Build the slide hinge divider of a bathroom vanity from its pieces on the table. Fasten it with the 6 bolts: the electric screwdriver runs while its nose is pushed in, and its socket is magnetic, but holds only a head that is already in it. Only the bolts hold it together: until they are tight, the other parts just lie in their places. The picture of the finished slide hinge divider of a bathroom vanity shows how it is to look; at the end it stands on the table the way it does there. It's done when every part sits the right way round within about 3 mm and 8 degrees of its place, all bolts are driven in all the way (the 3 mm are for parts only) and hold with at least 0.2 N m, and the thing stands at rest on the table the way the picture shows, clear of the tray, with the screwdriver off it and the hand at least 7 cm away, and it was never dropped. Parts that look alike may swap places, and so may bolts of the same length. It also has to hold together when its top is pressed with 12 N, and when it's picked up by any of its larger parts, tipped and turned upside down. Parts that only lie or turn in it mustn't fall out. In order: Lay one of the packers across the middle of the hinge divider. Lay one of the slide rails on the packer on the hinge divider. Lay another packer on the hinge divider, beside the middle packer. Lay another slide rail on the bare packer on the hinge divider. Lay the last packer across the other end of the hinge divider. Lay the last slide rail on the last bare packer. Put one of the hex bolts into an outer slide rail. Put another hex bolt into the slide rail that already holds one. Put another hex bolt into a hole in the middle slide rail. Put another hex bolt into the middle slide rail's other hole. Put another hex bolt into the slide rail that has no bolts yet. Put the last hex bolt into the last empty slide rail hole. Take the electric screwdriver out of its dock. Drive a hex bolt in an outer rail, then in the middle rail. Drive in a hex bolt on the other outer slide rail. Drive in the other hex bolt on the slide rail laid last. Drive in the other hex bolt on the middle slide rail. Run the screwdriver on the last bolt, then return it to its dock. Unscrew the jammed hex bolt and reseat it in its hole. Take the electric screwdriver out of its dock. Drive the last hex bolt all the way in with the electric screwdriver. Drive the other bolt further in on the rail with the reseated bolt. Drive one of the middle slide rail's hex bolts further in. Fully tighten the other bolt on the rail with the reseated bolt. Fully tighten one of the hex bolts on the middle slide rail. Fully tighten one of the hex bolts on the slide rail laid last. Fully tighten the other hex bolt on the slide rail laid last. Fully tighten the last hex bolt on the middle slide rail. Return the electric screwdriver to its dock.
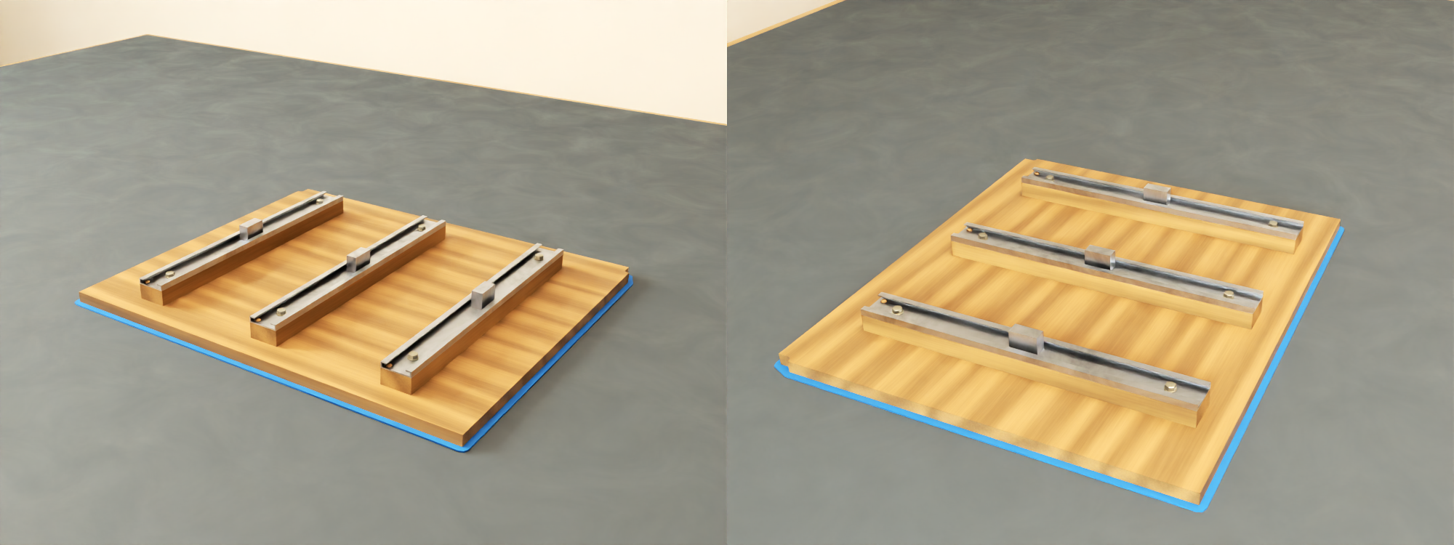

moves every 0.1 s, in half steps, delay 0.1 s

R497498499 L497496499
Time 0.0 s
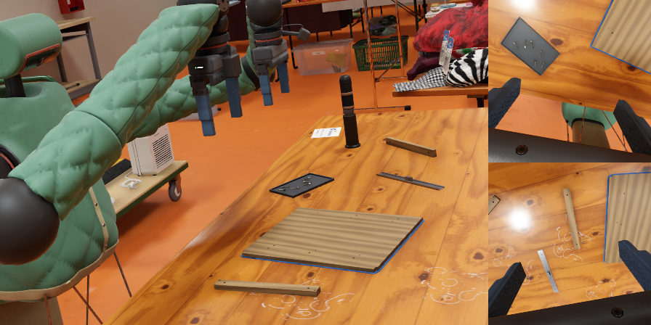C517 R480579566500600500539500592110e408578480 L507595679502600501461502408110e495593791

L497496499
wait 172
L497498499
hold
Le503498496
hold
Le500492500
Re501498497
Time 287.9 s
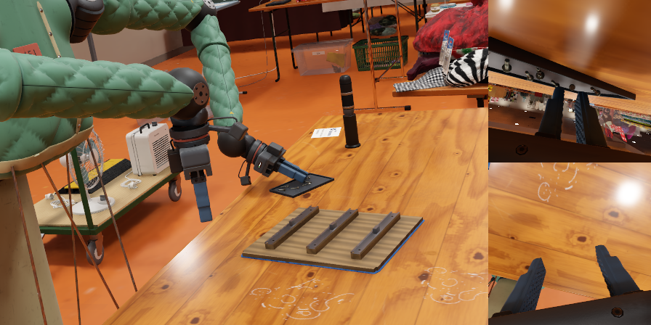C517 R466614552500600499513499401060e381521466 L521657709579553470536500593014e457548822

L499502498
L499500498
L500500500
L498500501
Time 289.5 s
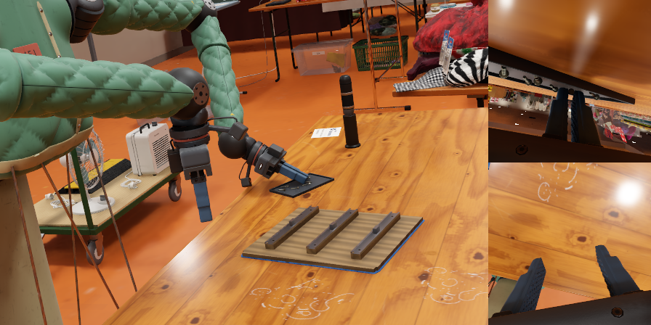C517 R466614552500600499513499401060e381521466 L522658710579553470536501593006e457549821

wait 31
L497484499
L497460499
L498436492501500506500
L500422478502500517500
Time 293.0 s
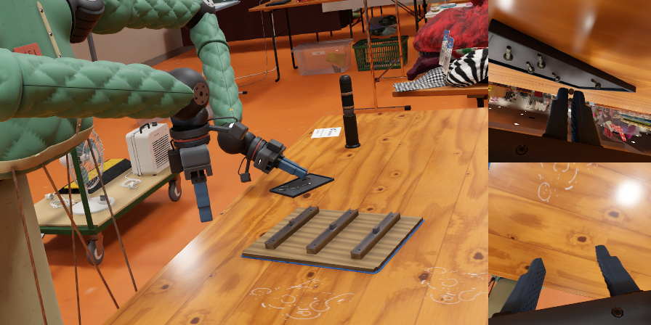C517 R466614552500600499513499401060e381521466 L522653709579553470535501594006e456547822

L504432451502498526500
L512456422502498530500
L514480405503498532500
L514490396503498532500
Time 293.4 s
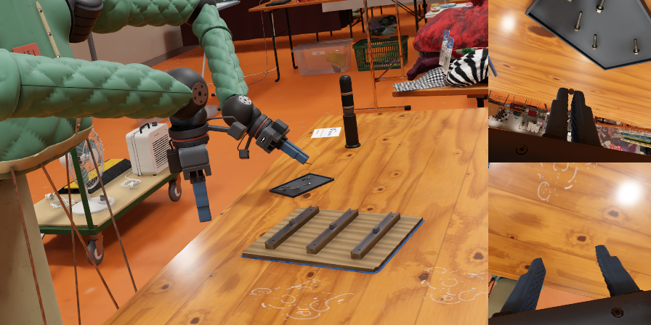C517 R466614552500600499513499401060e381521466 L524641697568568472534506594006e458543822

L513496397505498531500e588544426
L508494397505496531500
L509492394506496533500
L508494397506496533500
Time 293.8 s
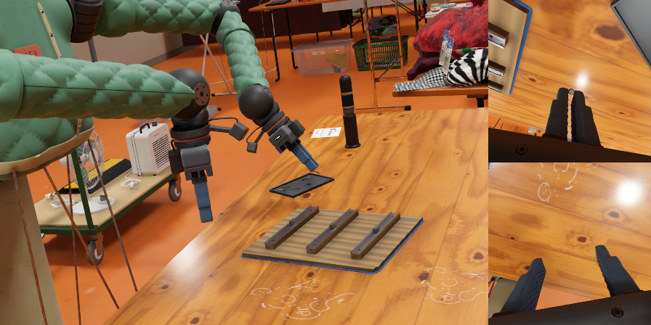C517 R466614552499600499513499401060e381521466 L527641673548584476529511595006e479554803

L510492396507496532500
L511490393507496532500
L511490398506496530500
L510490396506494530500
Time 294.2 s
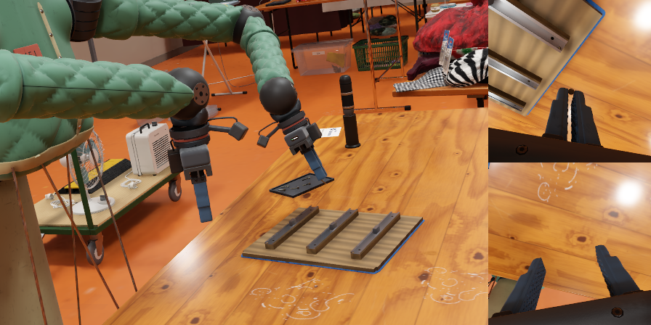C517 R466614552500600499513499401060e381521466 L529641653530594481524512596006e492558788

L508490397506494530500e567516381
L510492396507494532500
L513492397507494532500
L513492397508496529500
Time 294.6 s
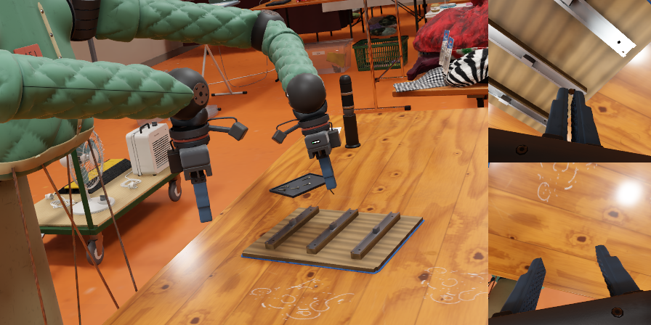C517 R466615552500600499513499401060e381521466 L532640629505599488516511598006e508562758

L512490395508496529500
L511492398508494529500
L511492402510494529500
L510492405510496529500e520512362
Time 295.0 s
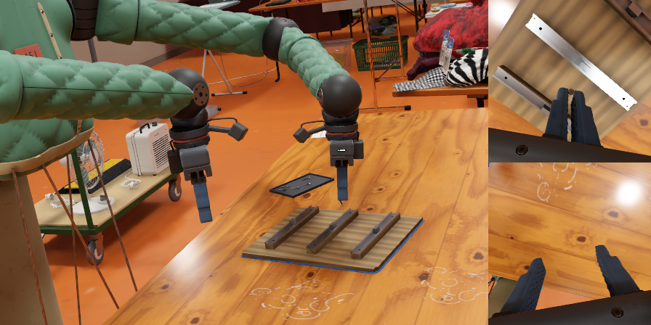C517 R466615551500600499513499401060e381521466 L534639607483598495510507599006e515566732

L511494402510496529500
L513498406510494529500
L508514424509494522500
L503532453505496515500
